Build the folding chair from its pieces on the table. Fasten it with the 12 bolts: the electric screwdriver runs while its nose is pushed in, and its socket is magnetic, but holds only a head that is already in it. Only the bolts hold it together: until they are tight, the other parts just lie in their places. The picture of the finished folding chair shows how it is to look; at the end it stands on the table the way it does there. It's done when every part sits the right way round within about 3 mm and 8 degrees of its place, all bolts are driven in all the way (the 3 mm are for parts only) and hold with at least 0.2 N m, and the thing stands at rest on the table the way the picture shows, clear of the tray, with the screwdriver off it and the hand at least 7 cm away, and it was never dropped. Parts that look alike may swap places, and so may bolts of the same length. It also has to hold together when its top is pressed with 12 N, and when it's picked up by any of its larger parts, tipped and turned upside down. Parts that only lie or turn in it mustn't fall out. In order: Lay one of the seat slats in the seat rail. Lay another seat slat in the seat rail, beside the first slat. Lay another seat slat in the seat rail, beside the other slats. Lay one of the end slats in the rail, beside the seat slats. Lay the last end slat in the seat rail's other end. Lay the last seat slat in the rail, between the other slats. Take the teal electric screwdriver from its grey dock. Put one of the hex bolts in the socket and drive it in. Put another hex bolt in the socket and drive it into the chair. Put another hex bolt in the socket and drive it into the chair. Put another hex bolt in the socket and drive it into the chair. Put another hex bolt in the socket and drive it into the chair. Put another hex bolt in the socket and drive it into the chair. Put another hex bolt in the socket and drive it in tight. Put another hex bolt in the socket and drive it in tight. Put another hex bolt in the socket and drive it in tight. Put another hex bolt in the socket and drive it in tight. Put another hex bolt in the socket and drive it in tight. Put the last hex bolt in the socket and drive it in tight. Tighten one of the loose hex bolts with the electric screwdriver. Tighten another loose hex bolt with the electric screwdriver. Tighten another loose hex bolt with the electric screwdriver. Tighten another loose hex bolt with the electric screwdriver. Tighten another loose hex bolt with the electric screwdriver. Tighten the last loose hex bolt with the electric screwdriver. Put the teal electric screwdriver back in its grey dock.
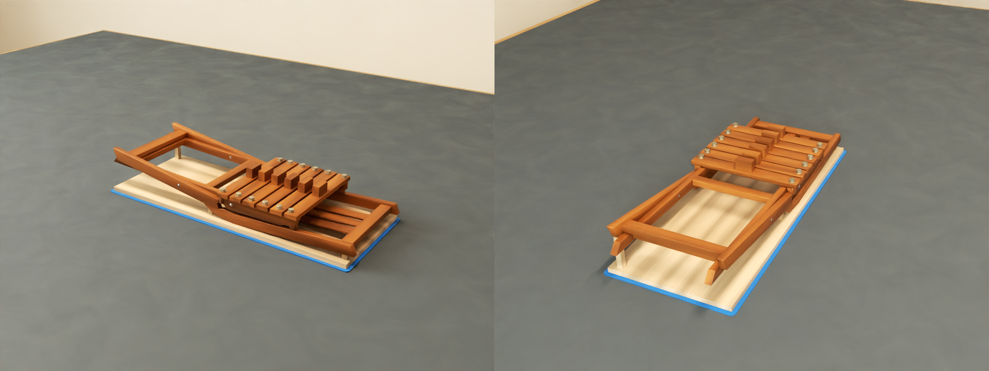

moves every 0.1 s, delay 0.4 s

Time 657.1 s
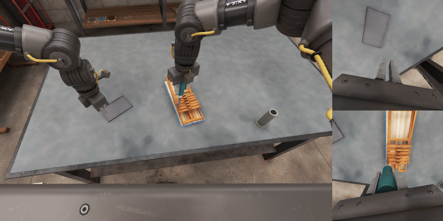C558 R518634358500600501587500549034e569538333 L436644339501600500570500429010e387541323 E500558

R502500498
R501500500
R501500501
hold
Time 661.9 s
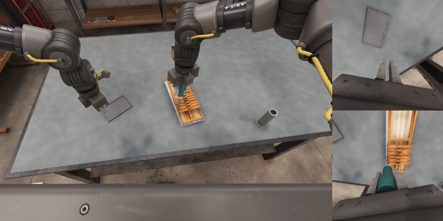C558 R518636358500600502587500549034e568540334 L436644340501600500570500429010e387541323 E500558

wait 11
R500502500
R500500500
R500498500
R501501499
R501504499
R501505499
R501505499
R500505500
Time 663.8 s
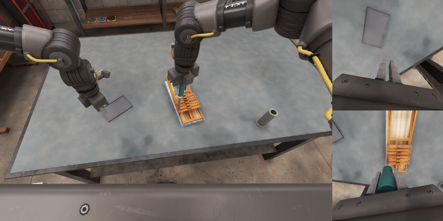C558 R518635358500600501587500549034e568540334 L436644340501600500570500429010e387541323 E500558

R500504500
R500501500500499500500
R500497499500496500500
R500495499
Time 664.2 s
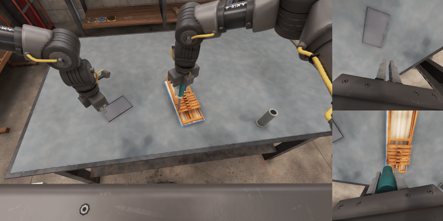C558 R518636358499600502587500550034e568540334 L436644340501600500570500429010e387541323 E500558

R500495499500498500500
R500494499
R499493499
hold
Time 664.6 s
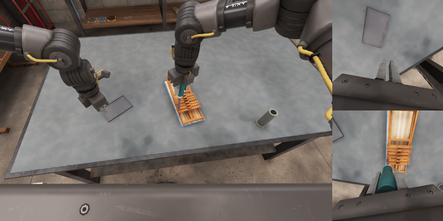C558 R518635358499600502585500552034e568539334 L436644339501600500570500429010e387541323 E500558

hold
hold
hold
hold
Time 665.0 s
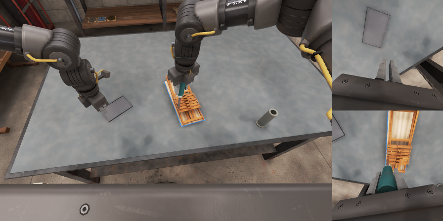C558 R518633358499600501585500553034e568538334 L436644340501600500570500429010e387541323 E500558

hold
hold
hold
hold
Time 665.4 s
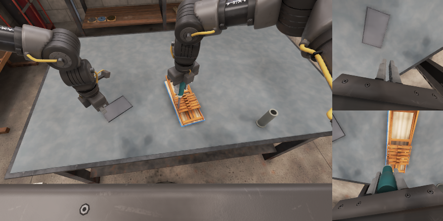C558 R518633358499600501585500553034e568538333 L436644339501600500570500429010e387541322 E500558

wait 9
R500497502
R499494505500502500500
R498494508500503500500
R497497510500503500500
R498501509500502500500
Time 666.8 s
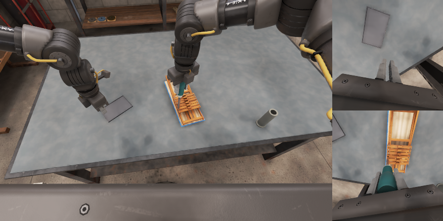C558 R518633358499600501585500553034e568538333 L436644339501600500570500429010e387541323 E500558

R499504505500502500500
R500504502
R500503501
R500501500
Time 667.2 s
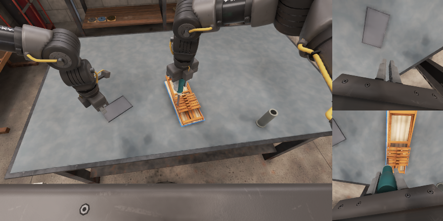C558 R517632362500600501587500550034e566538333 L436644340501600500570500429010e387541323 E500558

R500500497
R501499498
R502499501
R501499502
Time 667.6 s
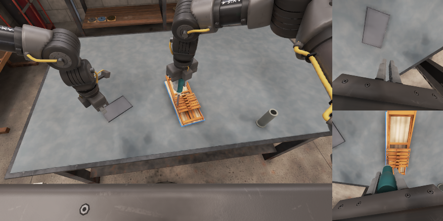C558 R517634362499600501587500549034e566539334 L436644339501600500570500429010e387541323 E500558

R498499499
R498500497
R501500498
R502500500
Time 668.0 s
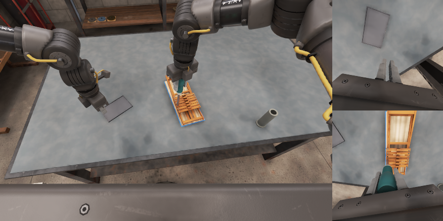C558 R517634362499600501587500549034e566539334 L436644340501600500570500429010e387541323 E500558

R499500502
R498500500
R500500497
hold
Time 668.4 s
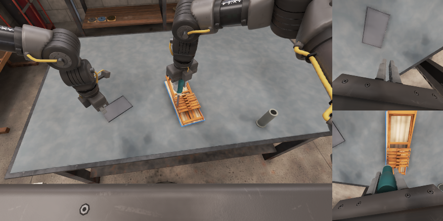C558 R517634362499600501587500549034e566539334 L436644340501600500570500429010e387541323 E500558

R501500499
R501500501
hold
R500500500
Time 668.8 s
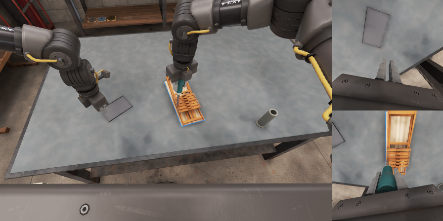C558 R517634362500600502587499549034e566539334 L436644339501600500570500429010e388541323 E500558

hold
hold
hold
hold
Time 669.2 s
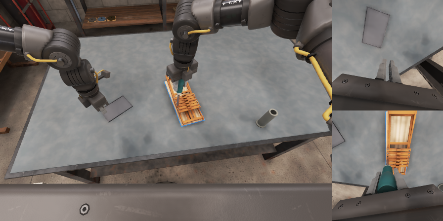C558 R517634362499600501587500549034e566540334 L436644340501600500570500429010e387541323 E500558

hold
hold
hold
hold
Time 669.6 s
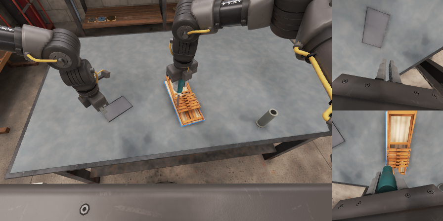C558 R517634362499600501587500549034e566540334 L436644340501600500570500429010e387541323 E500558

hold
hold
hold
hold
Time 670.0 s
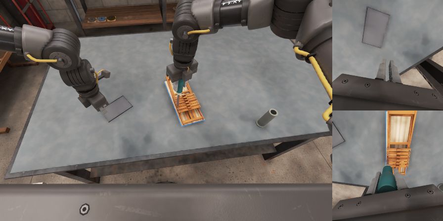C558 R517634362499600501587500549034e566539334 L436644340501600500570500429010e387541323 E500558

hold
hold
R500503499
R500506499
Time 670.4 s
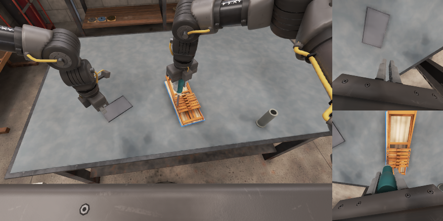C558 R517634362499600501587500549034e566539334 L436644340501600500570500429010e387541323 E500558

R500507499
R500506500
hold
hold
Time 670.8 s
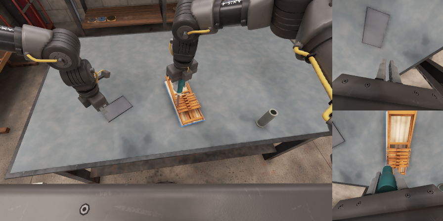C558 R517635362499600502587500549034e566540334 L436644340501600500570500429010e387541323 E500558

hold
R500503500
hold
hold
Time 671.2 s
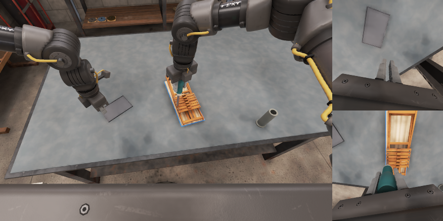C558 R517635362500600502587500549034e566541334 L436644340501600500570500429010e387541323 E500558

hold
R500503500
R500504500
hold
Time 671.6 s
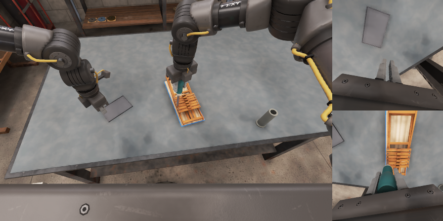C558 R517635362500600501587500549034e565541334 L436644340501600500570500429010e387541323 E500558

R500504501
hold
R500504500
hold
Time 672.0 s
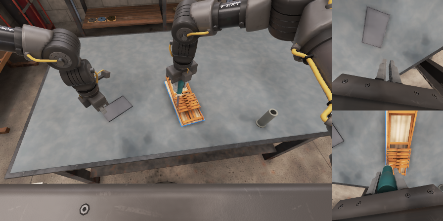C558 R517636362500600502587500549034e565541334 L436644340501600500570500429010e387541323 E500558

hold
hold
hold
R501503500
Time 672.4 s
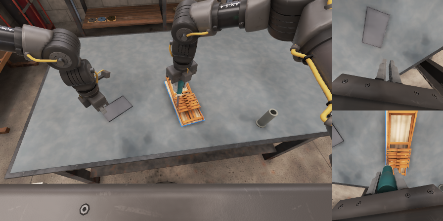C558 R517636362500600501587500549034e565541334 L436644340501600500570500429010e387541323 E500558

hold
hold
hold
hold
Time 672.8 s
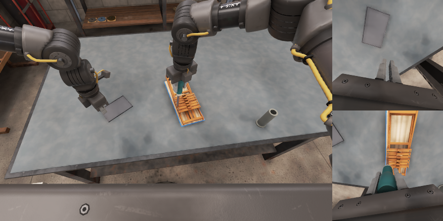C558 R517636362500600501587500549034e566541334 L436644340501600500570500429010e387541323 E500558

hold
hold
hold
hold
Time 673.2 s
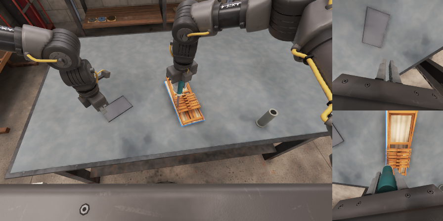C558 R517636362499600501587500549034e566541334 L436644340501600500570500429010e387541323 E500558

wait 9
R500502500
R500499500
R500498500
R500501500
R501504501
R501505500
R501505500
hold
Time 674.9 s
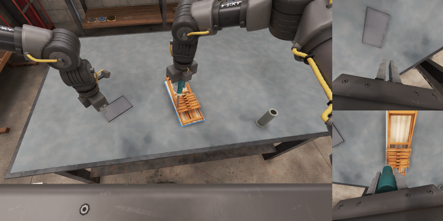C558 R517635362499600501587500549034e566540334 L436644340501600500570500429010e387541323 E500558

R501503501500500500500
R500500501500497500500
R500498500500496500500
R500496500500497500500
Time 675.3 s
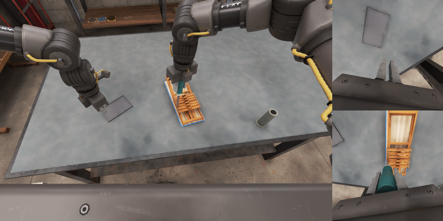C558 R517636362499600501587500550034e566541334 L436644340501600500570500429010e387541323 E500558

R501496500
R501494500
R500492500
hold
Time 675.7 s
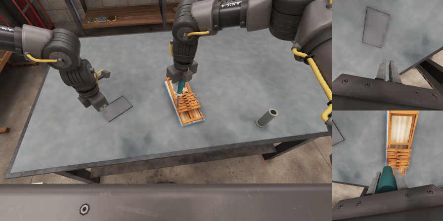C558 R517635362499600501585500552034e566540334 L436644340501600500570500429010e387541323 E500558

hold
hold
hold
hold
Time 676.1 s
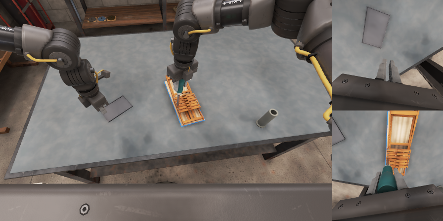C558 R517633362499600501585500553034e566539334 L436644339501600500570500429010e387541323 E500558

hold
hold
hold
hold
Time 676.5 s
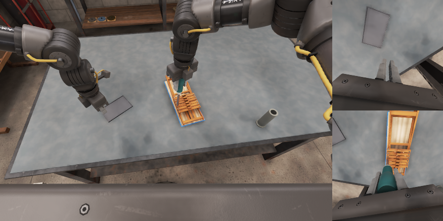C558 R517633362499600501585500553034e566539333 L436644339501600500570500429010e387541322 E500558

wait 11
R500498500
R499495503500501500500
R497493506500502500500
R496495508500503500500
R496499509500503500500
